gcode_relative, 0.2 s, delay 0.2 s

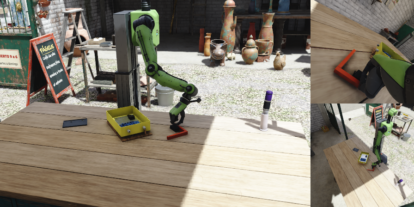R 377 -568 785, -1 -1 -100, -72 -69 1, 0, tips 18 41 106, 19 53 107, 6 45 66, -10 42 58. Base. Camera 692 -2229 1590, -24 90 -37, 97 25 -3

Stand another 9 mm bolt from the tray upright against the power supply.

G91 G1 X1.9 Y0.0 Z-4.5 A0.3 B0.0 C0.0 S0.3
